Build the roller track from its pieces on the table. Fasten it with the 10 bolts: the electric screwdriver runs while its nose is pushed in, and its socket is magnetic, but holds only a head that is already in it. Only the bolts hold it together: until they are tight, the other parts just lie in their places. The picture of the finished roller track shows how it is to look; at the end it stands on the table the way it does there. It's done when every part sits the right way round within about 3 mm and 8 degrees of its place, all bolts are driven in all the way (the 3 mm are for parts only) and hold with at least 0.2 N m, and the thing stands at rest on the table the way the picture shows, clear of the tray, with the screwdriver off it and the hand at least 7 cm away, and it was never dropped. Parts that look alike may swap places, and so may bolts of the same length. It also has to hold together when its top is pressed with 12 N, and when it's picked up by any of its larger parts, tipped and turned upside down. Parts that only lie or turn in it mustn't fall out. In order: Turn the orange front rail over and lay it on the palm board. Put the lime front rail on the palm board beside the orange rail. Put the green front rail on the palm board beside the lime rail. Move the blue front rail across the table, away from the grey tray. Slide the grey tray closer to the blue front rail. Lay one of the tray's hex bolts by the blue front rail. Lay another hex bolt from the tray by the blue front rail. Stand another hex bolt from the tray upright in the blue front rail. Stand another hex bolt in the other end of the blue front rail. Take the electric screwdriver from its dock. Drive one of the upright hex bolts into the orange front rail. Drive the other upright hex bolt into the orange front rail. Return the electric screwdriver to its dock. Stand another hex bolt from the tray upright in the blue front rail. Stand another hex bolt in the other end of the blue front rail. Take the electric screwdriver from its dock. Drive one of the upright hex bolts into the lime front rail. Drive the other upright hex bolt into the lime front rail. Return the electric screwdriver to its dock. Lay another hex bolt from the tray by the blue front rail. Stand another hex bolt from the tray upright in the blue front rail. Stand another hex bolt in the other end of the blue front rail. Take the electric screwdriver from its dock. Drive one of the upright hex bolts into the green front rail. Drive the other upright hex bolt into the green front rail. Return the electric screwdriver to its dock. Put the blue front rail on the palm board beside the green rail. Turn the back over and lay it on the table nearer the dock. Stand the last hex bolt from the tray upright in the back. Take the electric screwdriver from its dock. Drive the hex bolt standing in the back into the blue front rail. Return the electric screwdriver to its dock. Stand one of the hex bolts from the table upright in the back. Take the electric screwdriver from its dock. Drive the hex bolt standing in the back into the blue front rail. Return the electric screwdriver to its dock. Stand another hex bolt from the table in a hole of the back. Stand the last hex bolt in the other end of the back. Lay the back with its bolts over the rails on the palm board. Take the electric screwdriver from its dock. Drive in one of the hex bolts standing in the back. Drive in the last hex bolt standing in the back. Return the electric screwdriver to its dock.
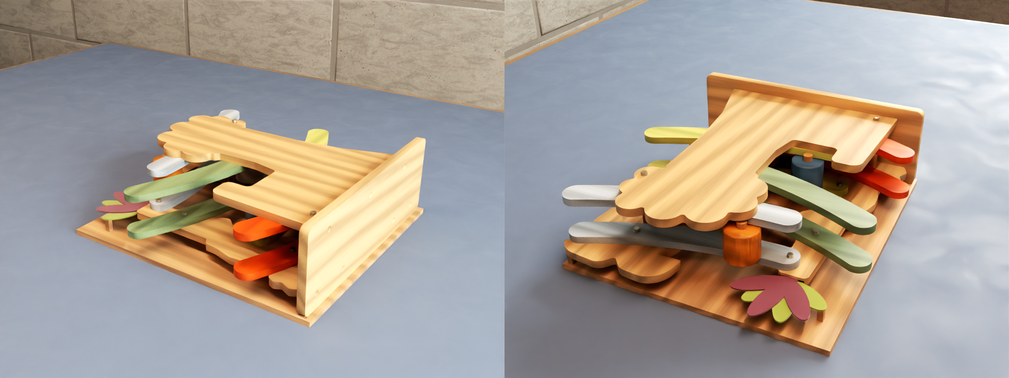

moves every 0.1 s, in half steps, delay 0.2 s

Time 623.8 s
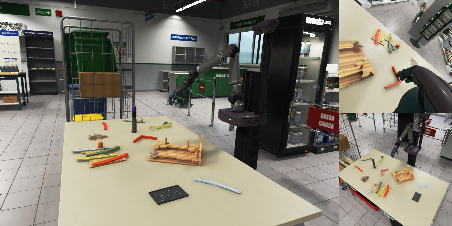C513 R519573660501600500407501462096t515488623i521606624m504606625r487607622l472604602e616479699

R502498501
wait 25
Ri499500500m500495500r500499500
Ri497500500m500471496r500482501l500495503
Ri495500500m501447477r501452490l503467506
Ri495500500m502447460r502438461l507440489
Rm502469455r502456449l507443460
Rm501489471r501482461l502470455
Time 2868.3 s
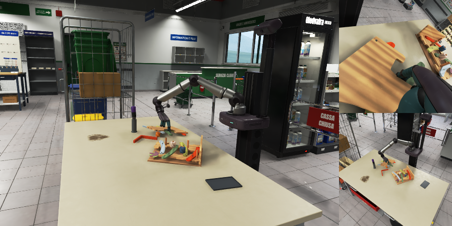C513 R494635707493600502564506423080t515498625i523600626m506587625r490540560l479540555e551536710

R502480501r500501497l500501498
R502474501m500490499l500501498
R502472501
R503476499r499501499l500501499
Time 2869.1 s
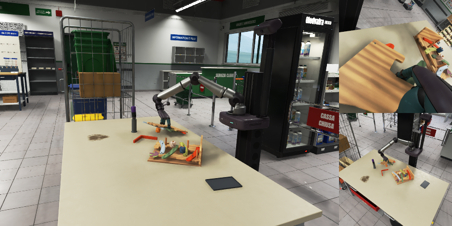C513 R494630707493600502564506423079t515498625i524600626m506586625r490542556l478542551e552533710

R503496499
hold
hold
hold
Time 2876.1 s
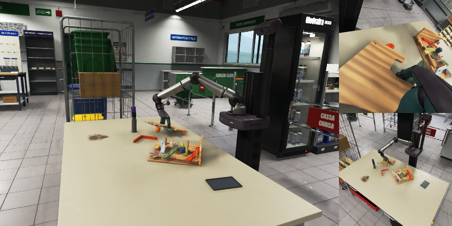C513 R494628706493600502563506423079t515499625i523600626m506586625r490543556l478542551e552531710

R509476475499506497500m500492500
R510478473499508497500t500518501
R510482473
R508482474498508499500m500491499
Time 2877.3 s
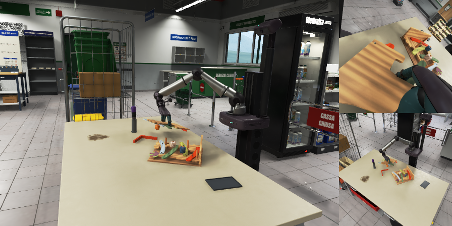C513 R497621694496600502554503416079t515499625i523600626m506586626r490543556l478542551e556523705

R507482471499506497500
R506484473498506499500
R506486473498506499500
R506486473499506497500
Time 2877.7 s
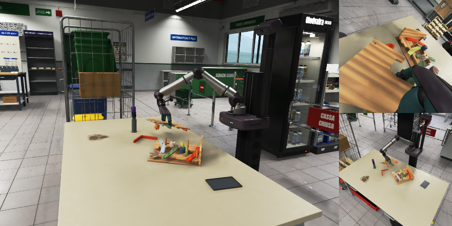C513 R497618689498600502550503414079t515499625i523600626m506586626r490543556l478542551e557521704

R507488471499506497500
R508488469499506497500
R508488469498508499500
R507486471498508499500
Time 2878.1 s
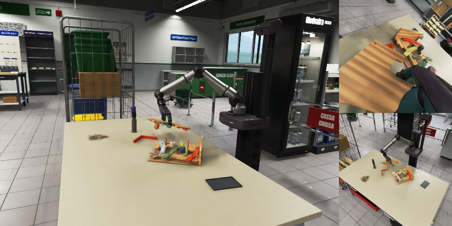C513 R498617684499600502547502412079t515499625i523600626m506586626r490543556l478542551e557519702

R504484472499506497500
R505486470499506497500
R505486470499506497500
R508486469499506497500
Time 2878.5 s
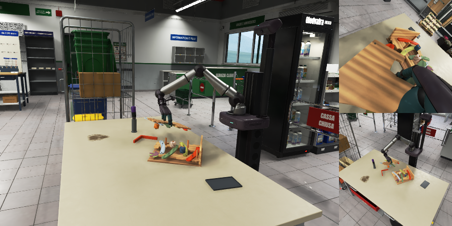C513 R499615679501600502543501410079t515499625i523600626m506586626r490543556l478542551e558517700

R509486472498506499500
R509488472498506499500
R508488474499508497500
R508488474e505492482
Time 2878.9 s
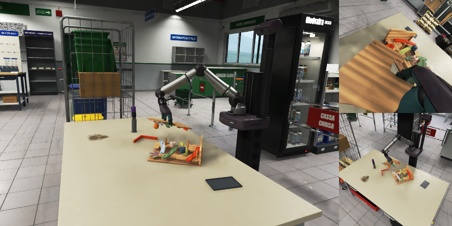C513 R500613674502600501540500408079t515499625i523600626m506586626r490543556l478542551e559515698

R509486472499506497500
R508484469499506497500
R508484469499508497500
R506486468
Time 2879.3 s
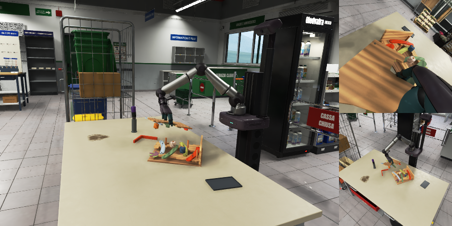C513 R501612669503600501537500407079t515499625i523600626m506586626r490543556l478542551e560513696

R505486470498506499500
R506486473498506499500
R509486472499508497500
R510486471
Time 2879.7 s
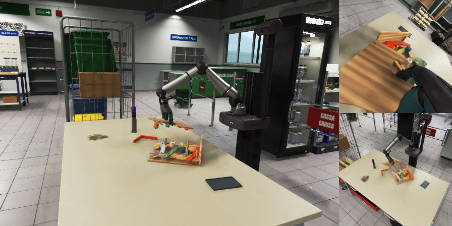C513 R502610664505600501533499406079t515499625i523600626m506586626r490543556l478542551e561512694

R508486469501506498500
R508486469501506498500
R508486469499508497500
R508486469
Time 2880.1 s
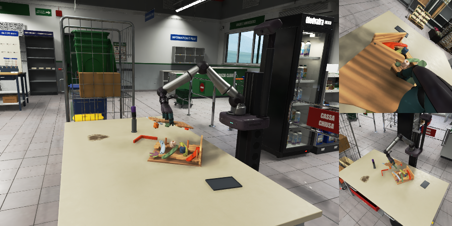C513 R503608659506600501530499405079t515499625i523600626m506586626r490543556l478542551e562511692

R508486469499506497500
R508486469499506497500
R508486469499508497500
R507486471
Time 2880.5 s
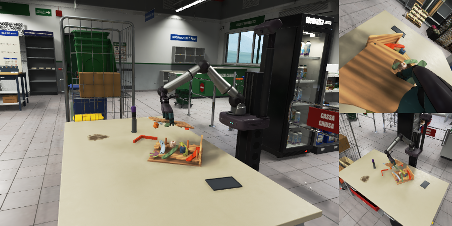C513 R504606653508600501526499403079t515499625i523600626m506586626r490543556l478542551e563509689

R507488471500506500500
R507488471501506498500
R507488471499508497500
R508488469499508497500
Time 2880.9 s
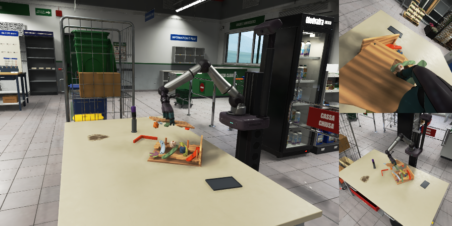C513 R505604648509600501522499402079t515499625i523600626m506585626r490543556l478542551e565507687

R508486469499506497500
R508486469501506498500
R507486471501506498500t500518500i500492501m500491499
R507486471498506499500
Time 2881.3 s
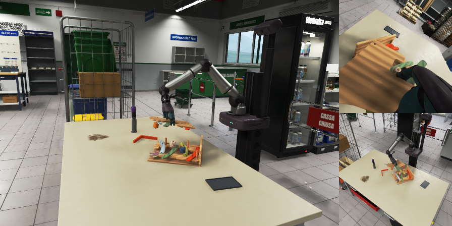C513 R506603643511599501518499402075t515501625i523599627m506584626r490544556l479542551e566506685

R510484471499506497500
R510486471499506497500m500491499
R510486471499508497500i500495501
R508488469499508497500
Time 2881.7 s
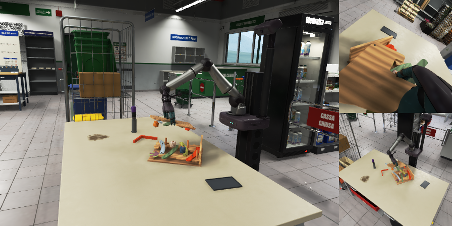C513 R507601637512599501514499401073t515502625i523596627m506584626r490544556l479542551e567505683

R508488469
R509488472501506498500
R509488472501506498500
R510488471501508498500
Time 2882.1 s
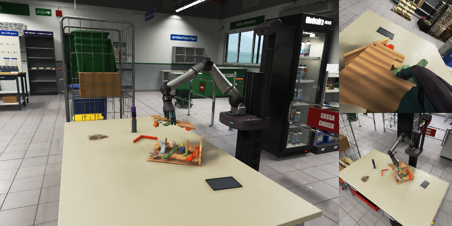C513 R508599632514599501510500401073t515502625i523596627m506583626r490544556l479542551e568504681

R509486468499508497500
R508486469499508497500
R508486469499506497500
R507488471499506497500
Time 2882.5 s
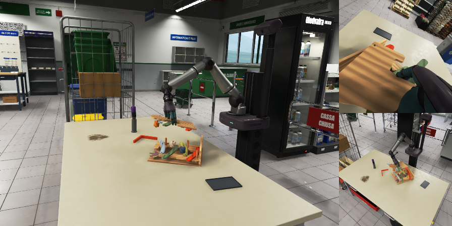C513 R510598627515599501505500400073t515502625i523596627m506583626r490544556l479542551e569503679

R507488471501506498500
R506488473501508498500
R507486471501508498500e507496478
R507486471499508497500
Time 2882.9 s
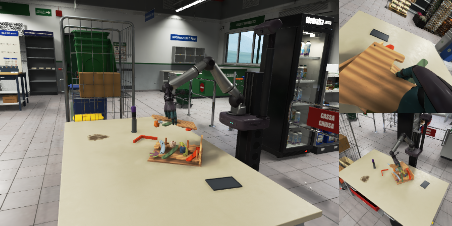C513 R511596621517599501502501400073t515502625i523596627m506583626r490544556l479542551e570503676

R508486469499508497500
R508488469499508497500
R510488471501508498500
R509490472501508498500
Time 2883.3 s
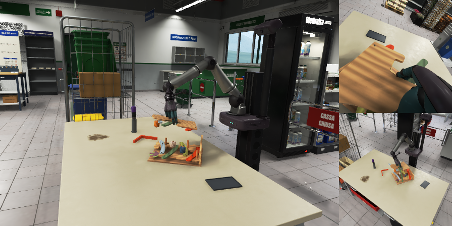C513 R512594616519598501497502400073t515502625i523596627m506583626r490544556l479542551e571502673

R509492472501508498500
R509494472499508497500
R507494478
hold
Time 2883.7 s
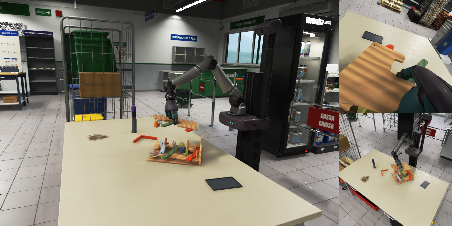C513 R513593611520598501492503400073t515502625i523596627m506583626r490544556l479542551e572502671

R504496498500500500500
hold
hold
hold
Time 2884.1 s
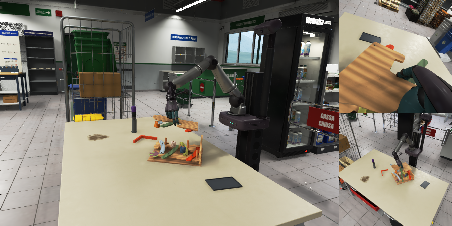C513 R514593608521598501490503401073t515502625i523596627m506583626r490544556l479542551e572502670

R502496501
R504496491501504498500
R507496478501506498500
R508498469502508497500
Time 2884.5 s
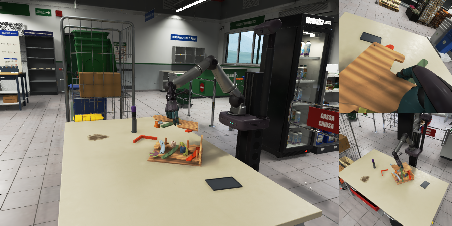C513 R514593608521598501490503401073t515502625i523596627m506583626r490544556l479542551e573502670

R509502472501508498500
R507510476501506498500
R508516481
R506524487498502499500
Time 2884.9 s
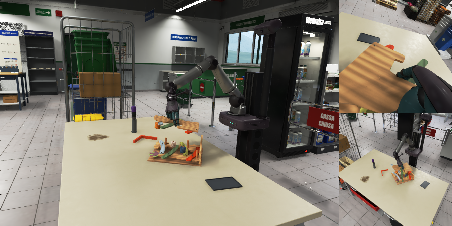C513 R515594603523597502486505401073t515502625i523596627m506583626r490544556l479542551e573502667

R505530492
R504532498
R502530501
R501522503
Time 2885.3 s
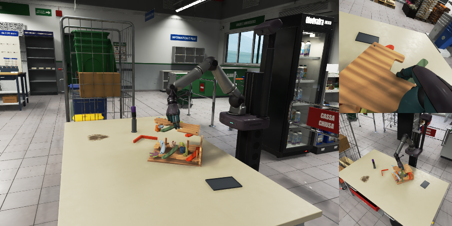C513 R516598601523597501485505401073t515502625i523596627m506583626r490544556l479542551e571504666

R501512503
hold
R502500501
hold
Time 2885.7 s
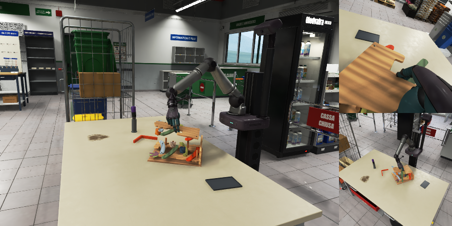C513 R516603601523597501485505401073t515502625i523596627m506583626r490544556l479542551e569505666

hold
hold
hold
hold
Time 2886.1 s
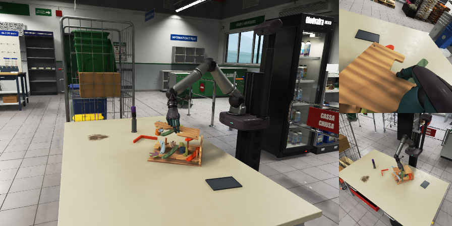C513 R516603601523597501485505401073t515502625i523596627m506583626r490544556l479542551e569505666

R501496503
hold
hold
hold
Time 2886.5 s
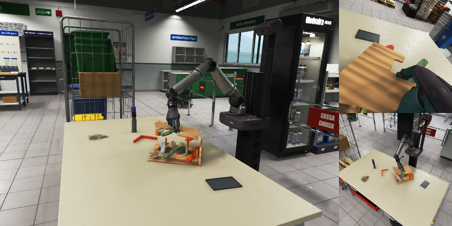C513 R516603601523597501485505401073t515502625i523597627m506583626r490544556l479542551e569505666

hold
hold
hold
hold
Rm500492499
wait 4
Ri501495501
hold
hold
Ri500495501
hold
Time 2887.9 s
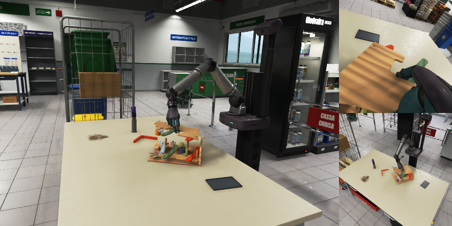C513 R516603601523597501485505401073t515502625i524597627m506583626r490544556l479542551e569505666

hold
hold
hold
hold
hold
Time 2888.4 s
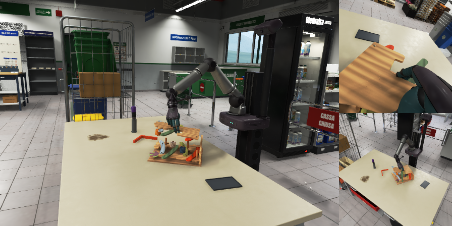C513 R516603601523597501485505401073t515502625i524597627m506583626r490544556l479542551e569505666

hold
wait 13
Rt501516500
hold
hold
